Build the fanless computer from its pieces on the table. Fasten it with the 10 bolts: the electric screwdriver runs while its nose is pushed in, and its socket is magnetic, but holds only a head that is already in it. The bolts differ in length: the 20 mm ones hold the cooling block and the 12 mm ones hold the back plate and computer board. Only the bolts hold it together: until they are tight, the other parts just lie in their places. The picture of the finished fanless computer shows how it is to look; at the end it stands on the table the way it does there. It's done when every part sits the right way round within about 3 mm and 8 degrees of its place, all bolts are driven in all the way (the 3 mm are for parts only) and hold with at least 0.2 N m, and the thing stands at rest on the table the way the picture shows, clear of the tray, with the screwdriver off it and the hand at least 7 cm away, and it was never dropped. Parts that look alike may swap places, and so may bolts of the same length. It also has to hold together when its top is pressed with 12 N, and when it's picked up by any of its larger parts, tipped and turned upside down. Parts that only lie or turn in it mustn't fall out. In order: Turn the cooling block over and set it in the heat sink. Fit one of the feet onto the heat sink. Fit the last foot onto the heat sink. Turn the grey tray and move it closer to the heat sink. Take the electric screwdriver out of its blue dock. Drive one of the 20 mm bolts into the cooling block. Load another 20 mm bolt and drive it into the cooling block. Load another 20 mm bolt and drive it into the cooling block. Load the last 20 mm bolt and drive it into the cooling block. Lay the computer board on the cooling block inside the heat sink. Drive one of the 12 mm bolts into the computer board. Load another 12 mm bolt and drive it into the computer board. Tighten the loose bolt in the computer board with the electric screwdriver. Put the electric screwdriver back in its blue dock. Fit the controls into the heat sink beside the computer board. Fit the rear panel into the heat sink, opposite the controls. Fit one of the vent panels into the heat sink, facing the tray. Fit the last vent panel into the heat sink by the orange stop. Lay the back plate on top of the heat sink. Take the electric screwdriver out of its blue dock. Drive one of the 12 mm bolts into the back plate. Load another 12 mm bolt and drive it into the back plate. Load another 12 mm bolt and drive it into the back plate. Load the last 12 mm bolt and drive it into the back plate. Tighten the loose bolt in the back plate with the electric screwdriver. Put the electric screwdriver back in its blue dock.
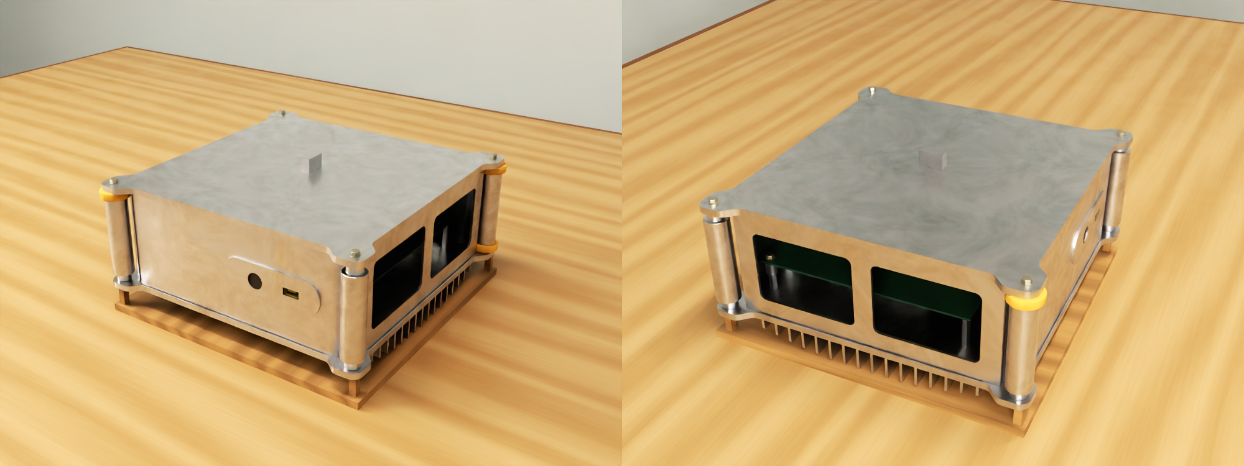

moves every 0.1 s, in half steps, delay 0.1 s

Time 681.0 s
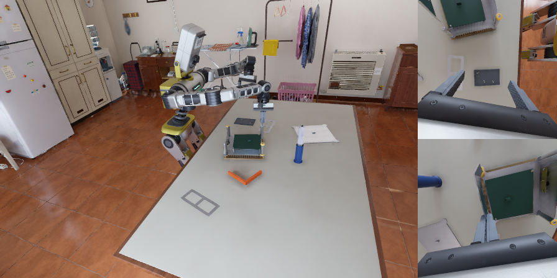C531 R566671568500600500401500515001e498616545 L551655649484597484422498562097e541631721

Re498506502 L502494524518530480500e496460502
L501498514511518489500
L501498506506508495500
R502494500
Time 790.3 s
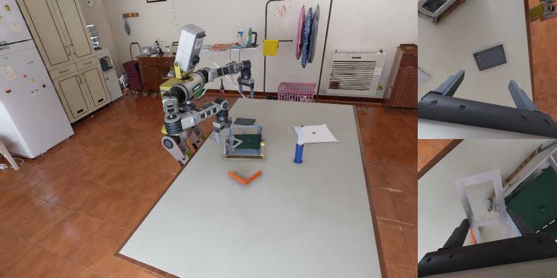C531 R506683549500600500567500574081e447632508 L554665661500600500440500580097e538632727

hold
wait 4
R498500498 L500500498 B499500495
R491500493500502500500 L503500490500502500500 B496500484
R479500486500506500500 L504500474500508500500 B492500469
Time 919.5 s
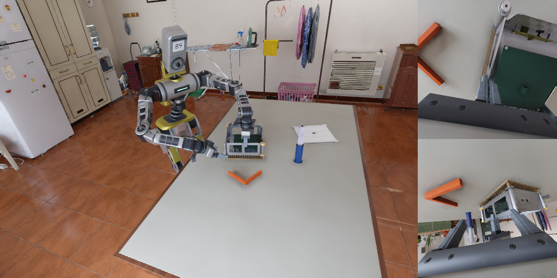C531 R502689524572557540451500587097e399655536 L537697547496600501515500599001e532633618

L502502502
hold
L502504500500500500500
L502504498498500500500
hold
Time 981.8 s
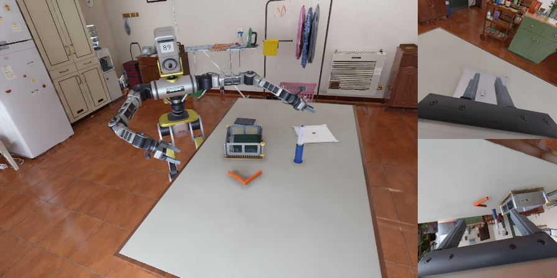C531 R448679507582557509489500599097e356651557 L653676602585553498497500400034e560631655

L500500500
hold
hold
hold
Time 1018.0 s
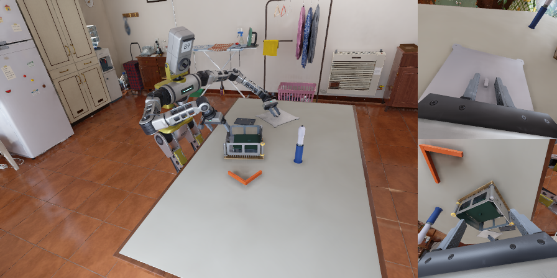C531 R500663542532590530412515546097e414634518 L614713670538552424411499455034e536642724

R406470501468474525500 L500454500497480532500
R410472500470474525500 L498464500496468547500
R418476500474474525500e480466502 L500480500495460557503
R436480498480480520500 L502490500495456559500
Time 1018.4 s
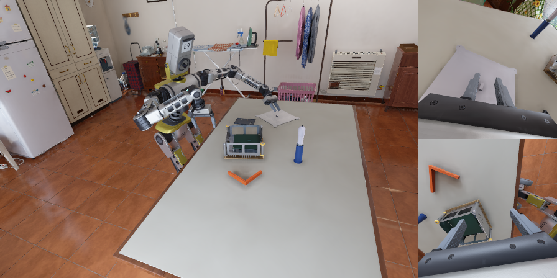C531 R480657542512599511404509525097e409627518 L614704670536559428419481444034e534636728

R456486498487486515500e488474503 L500492498497452558495
R476492500493492509500 L500492498497450557500
L502490500497448555500
R498498500500500502500 L500490500499446552500
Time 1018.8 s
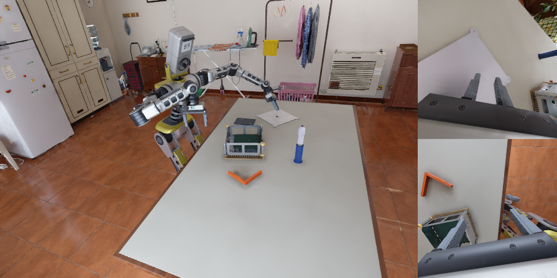C531 R470654542501600500401501514097e405622519 L614702670531572438458452423032e535633726

L498490498501444550500
L498490498502442548500e511492485
L500490500502440546503
R502500500 L500490502504440544500
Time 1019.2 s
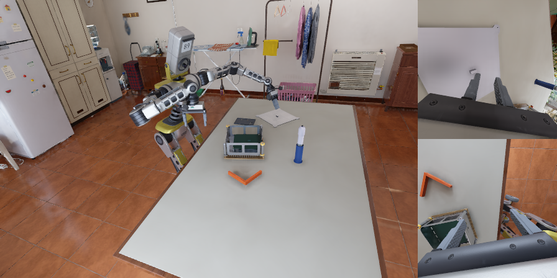C531 R470653542500600500401500514097e406622519 L614700670525583449511446417032e537630724

L500490502506438540494e514490479
Re496494500 L500490500506436538500
L500492500507436535500e516494474
L500488500507434533500
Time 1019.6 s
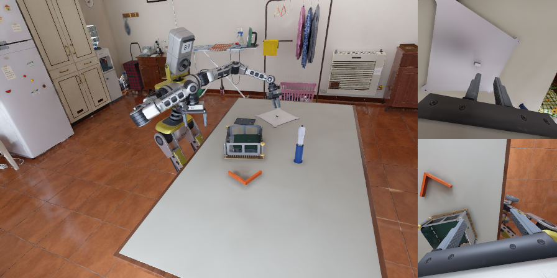C531 R470653542500600500401500514097e406622519 L613698671518591463561460432029e540628719

L500492502509432531500
L500488502511432529500
L498488502513432527503
L498488502514432523500e515494466
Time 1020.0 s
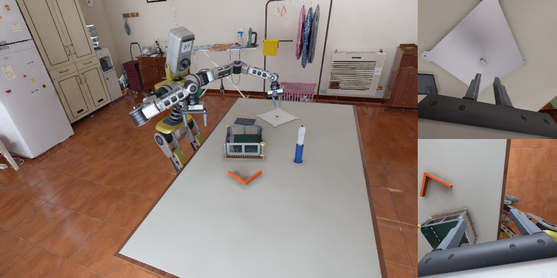C531 R470654542500600500401500514097e406622519 L613695671511597477593482469029e544626712

L498488502516430521495
L498490502516432517500
L500490500515438513500
L500492500513452509500
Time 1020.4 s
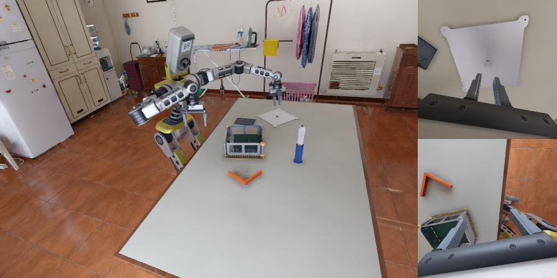C531 R470653542500600500401500514097e405621519 L613693671503600492598498518026e547624705

L500494500509466507500
L500496500504480504500
hold
hold
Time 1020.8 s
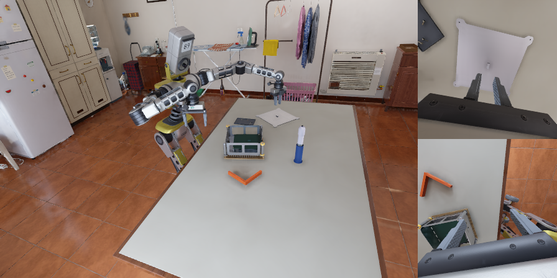C531 R470653542500600500401500514097e405621519 L613691671499600499589501545026e548623699

L500500500
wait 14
L500502500
L500514500
L500532500
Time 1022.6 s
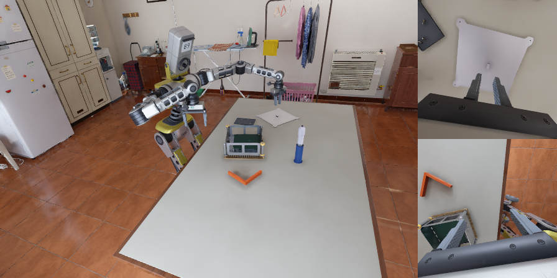C531 R470653542500600500401500514097e405621519 L613692672499600499589501545026e548623699

L502558500
L504576498
L504578500
L502566500
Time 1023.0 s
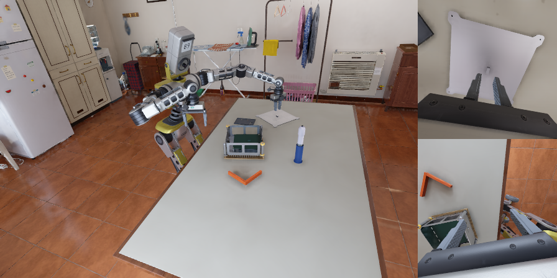C531 R470653542500600500401500514097e405621519 L613705671499600499589501545026e549629697

L502554500
L502544502
L502528500
L500514500
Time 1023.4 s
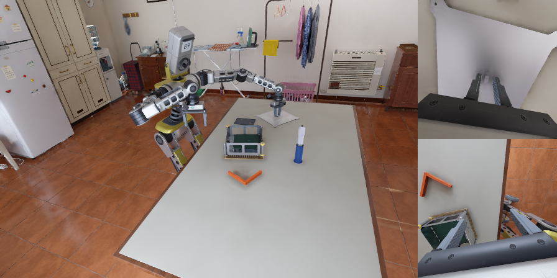C531 R470653542500600500401500514097e405621519 L614716672499600499589501545026e550636693

L498506500
L498506500
hold
hold
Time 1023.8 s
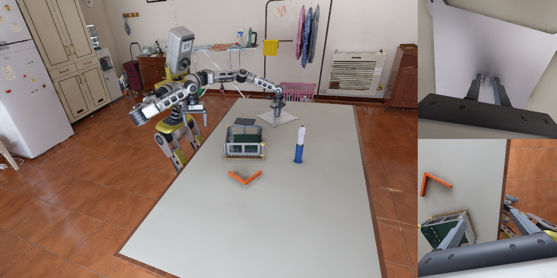C531 R470653542500600500401500514097e405621519 L614717671499600499589501545026e550637692

L500502500502500500474
hold
L500502500
hold
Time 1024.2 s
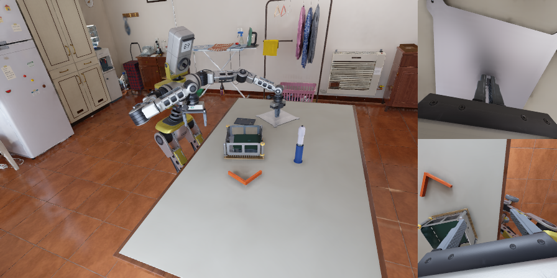C531 R470653542500600500401500514097e405621519 L614717672500600500589500545008e550637692

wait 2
L500498500
L500486500
L500474500
L502460500
L502454500
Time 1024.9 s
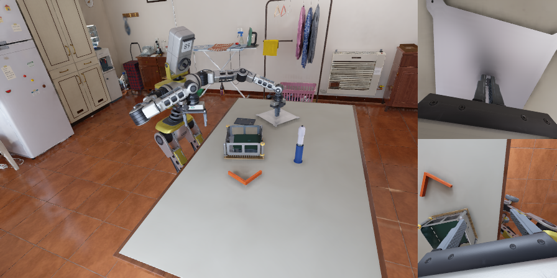C531 R470653542500600500401500514097e405621519 L614715672499600500589501545008e550635693

L500464500
L500478498
hold
hold
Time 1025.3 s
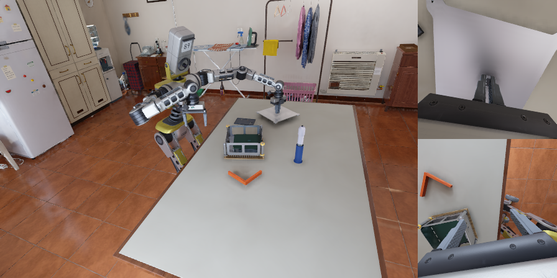C531 R470653542500600500401500514097e405621519 L614709672499600500589501545008e550632695

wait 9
L500490500
L496466496
L491440493
L486424483
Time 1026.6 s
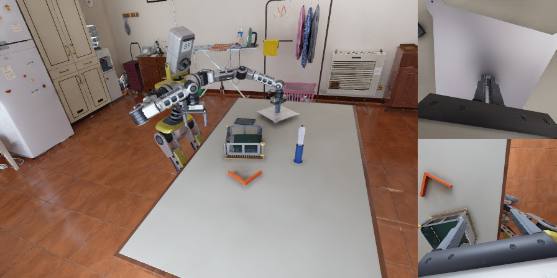C531 R470654542500600500401500514097e405621519 L614707671499600500589501545008e550631696

R498500500 L479422474
L477422466500502500500
L475424464500506500500
L468432461498518502500
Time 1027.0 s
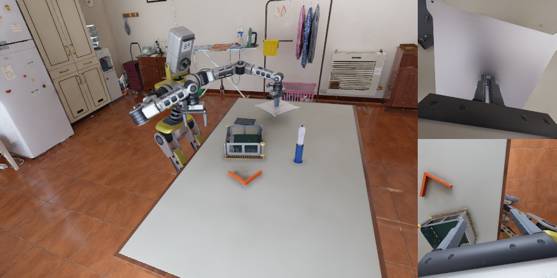C531 R470653542500600500401500514097e405621519 L610691666500600500590500544008e548623700

L464442457498532502500
L468462459500540500500
L475482464500544500500
L477494470500544500500
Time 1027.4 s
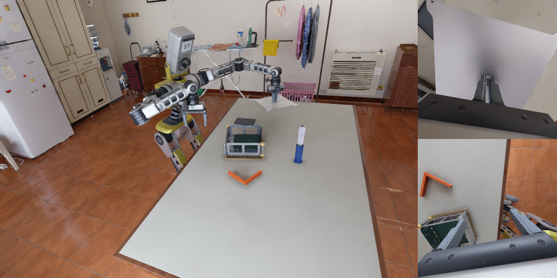C531 R470653542500600500401500514097e405621519 L603680658499600500597501525008e547618701

L477496470500544500500
L477494470500544500500
L475494468500544500500
L477496470500544500500
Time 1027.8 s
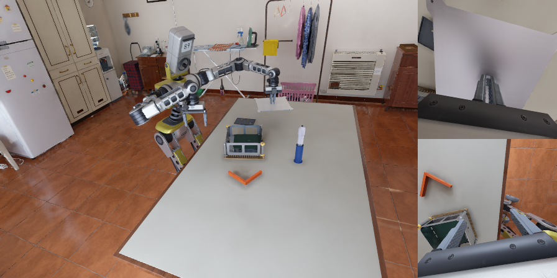C531 R470653542500600500401500514097e405621519 L599680652499600500600501495008e547617701

L477496470500544500500
L477496472500544500500
L477496472500544500500
L477496472500544500500
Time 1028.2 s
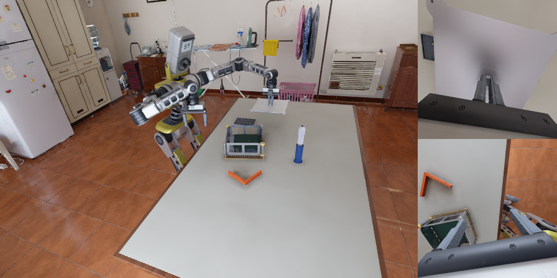C531 R470654542500600500401500514097e405621519 L594680645499600500591501458008e547617699

L477496472500544500500
L477496472500544500500
L477494470500544500500
L475494470500544500500e501492486
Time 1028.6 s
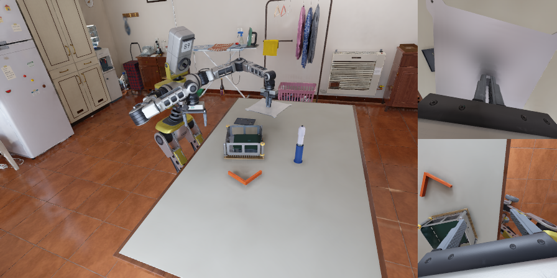C531 R470653542500600500401500514097e405621519 L589680639499600500571501430008e548618697

L475494470500544500500
L477494472500544500500
L477494470500544500500
L477496472500542500500
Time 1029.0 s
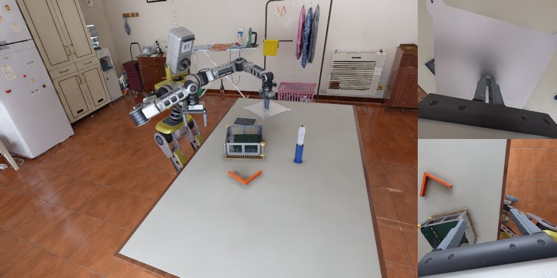C531 R470653542500600500401500514097e406622519 L584680632499600500544500410008e548617694

L477496470500544500500
L477494470500544500500
L477494470500544500500
L477496470500544500500
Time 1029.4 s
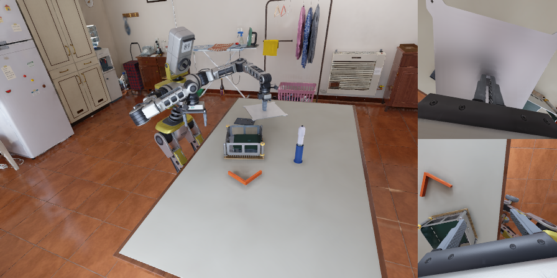C531 R470653542500600500401500514097e406622519 L579680626499600500511500401008e549617690

L477496472500544498500e502494480
L477496472500544498500
L477496472500544500500
L477496470500544500500
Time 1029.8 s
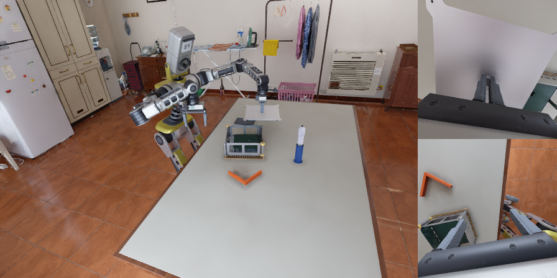C531 R470653542500600500401500514097e405621519 L574680620500600500477500403008e549616686

L477494470500544500500
L477494472500544500500
L477494472500544500500
L477496472500544500500
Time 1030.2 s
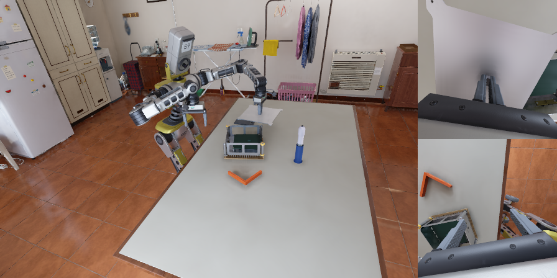C531 R470654542500600500401500514097e405621519 L570680614499600501450500414008e550617682

L475496470500544500500
L475496470500544500500e498494474
L477496470498544500500
L479496470498544500500
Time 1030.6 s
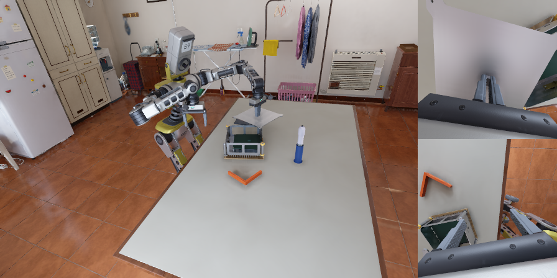C531 R470654542500600500401500514097e405621519 L564680607499600501421500439008e550617676

L479496470500544500500
L477496470500542498500
L477494470500542498500
L477494470500544500500
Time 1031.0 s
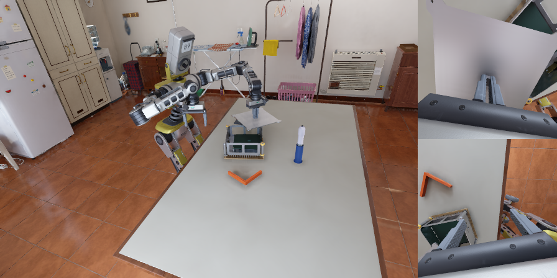C531 R470653542500600500401500514097e405621519 L561680601499600501406499465008e549617671

L479494472500544500500
L477496472500544500500
L477496472500544500500
L477496470500544500500
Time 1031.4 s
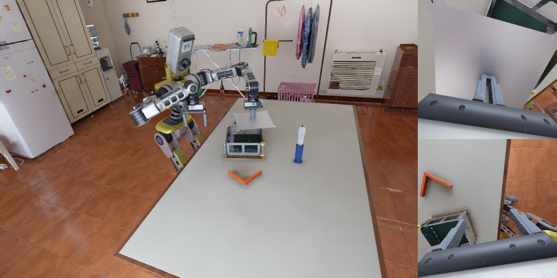C531 R470654542500600500401500514097e405621519 L555680594500600501400500502008e548618665

L477496470498544500500
L477496470498544500500e491496473
L475496472500544500500
L475494470500544498500
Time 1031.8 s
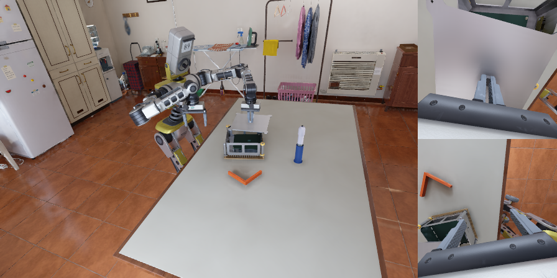C531 R470654542500600500401500514097e405622519 L550680588499600500407499536008e547618659

L475494470500544500500
L475496470500544500500
L475496472500544500500
L477494472500544500500
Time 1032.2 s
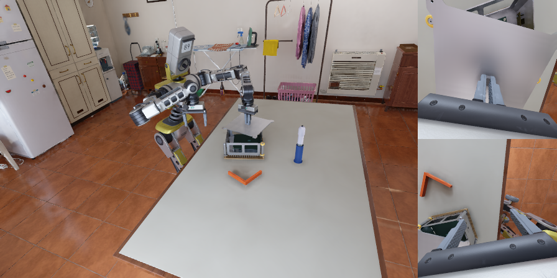C531 R470653542500600500401500514097e406622519 L545680581499600501424499565008e545619653

L479496472500544500500
L479500470498544500500
L479506474498542500500
L484518481500528500500
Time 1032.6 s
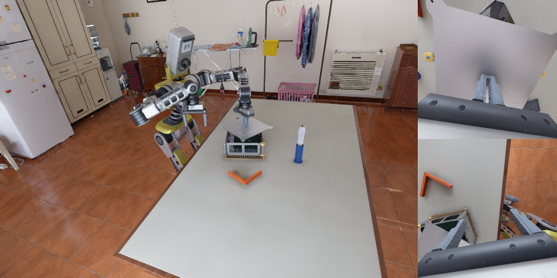C531 R470654542500600500401500514097e406622519 L540680575499600501450499587008e542620646

L491528489500514500500
L498520496
L500504500
hold
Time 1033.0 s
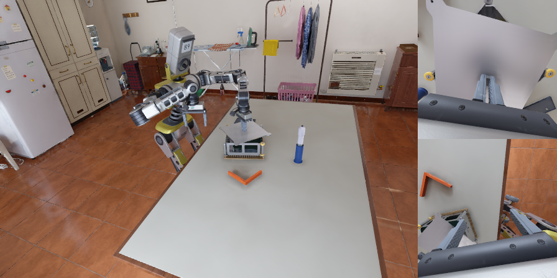C531 R470654542500600500401500514097e406622519 L538685572499600501463499593008e541623643

hold
hold
L500496500500502500500
hold
hold
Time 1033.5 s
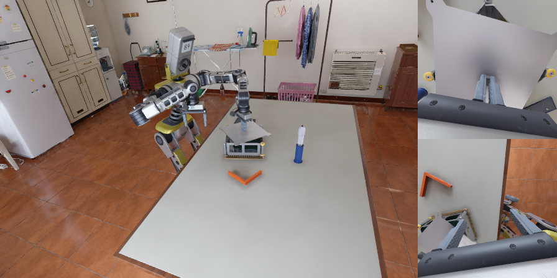C531 R470654542500600500401500514097e406622519 L538685572499600500464499593008e541623643

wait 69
L500494500500500500504
L498496500500506500500
L496496502500514500500
L496496502500524498500
L496496504500532498500
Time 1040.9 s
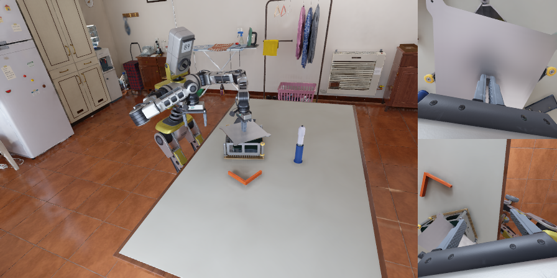C531 R470654542500600500401500514097e406622519 L538686572499600501468499595008e541623643

L494498505500538500500
L492498505500540500500
L494498505500540500500
L494496503500540500500
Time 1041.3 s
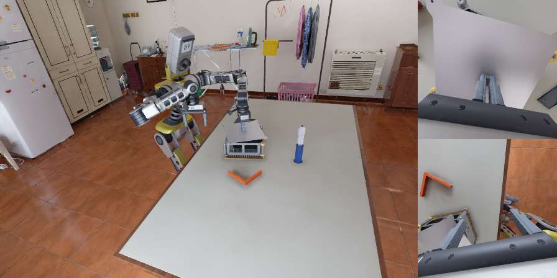C531 R470654542500600500401500514097e406622519 L537686573500600501495499600008e542624644

L494496503500540498500
L494498503500538498500
L494502503502532500500e500496500
L496508502502524502500
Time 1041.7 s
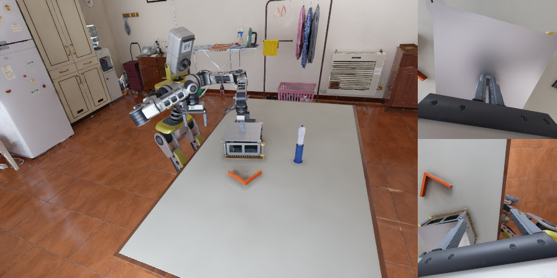C531 R470654542500600500401500514097e406622519 L536686574501600500526500597008e542624645

L498508500500512500500
L498506500500504498500
L500498500500500496500
L500496502500500496500
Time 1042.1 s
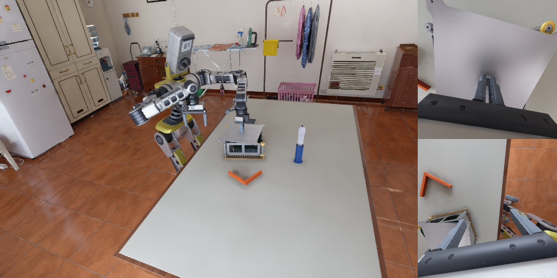C531 R470654542500600500401500514097e405621519 L536689574501600501537499593008e542625644

L500494502500500496500
L500496500500500496500
L500496500500500496500
L500496500500500496500
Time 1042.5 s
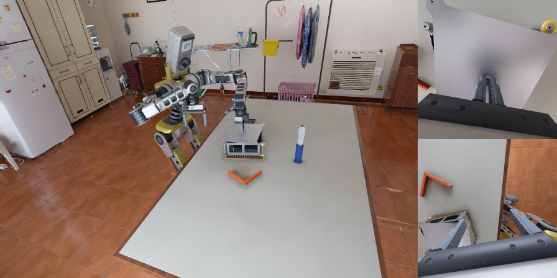C531 R470654542500600500401500514097e405621519 L536689574505600500537498593008e542624644

L500496502500500496500
L500496500500500496500
hold
hold
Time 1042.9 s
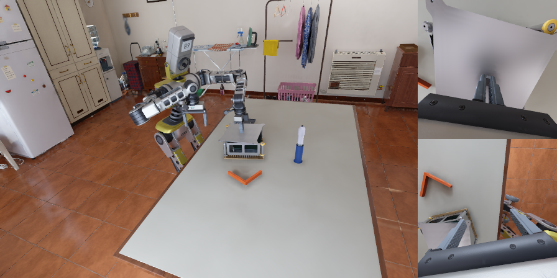C531 R470653542500600500401500514097e405621519 L536689574507600500537498593008e542624645

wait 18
L500498502500500500500
L498498502501500506500
L498496502501500508500
L500490502499496508500
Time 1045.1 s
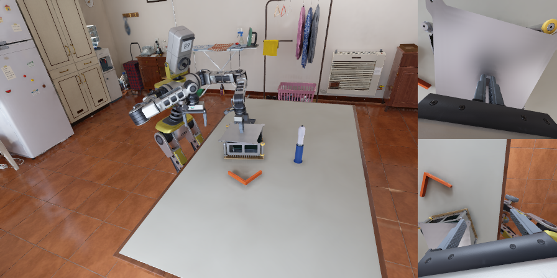C531 R470654542500600500401500514097e405621519 L536689574505600500537498593008e542624645

L502490502499492506500
L506490499499488508500
L506492499501484508500
L508492501499480508500
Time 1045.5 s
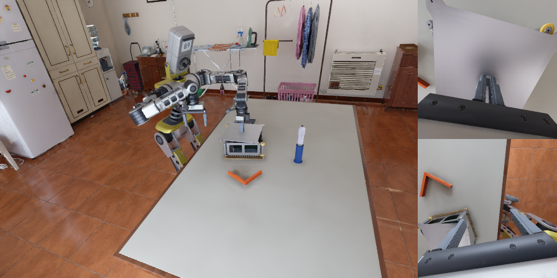C531 R470653542500600500401500514097e405621519 L536688574499600499532501595008e543625646

L506494501499480506500
L508496501498484504500
L506498499500490504500
L502498500
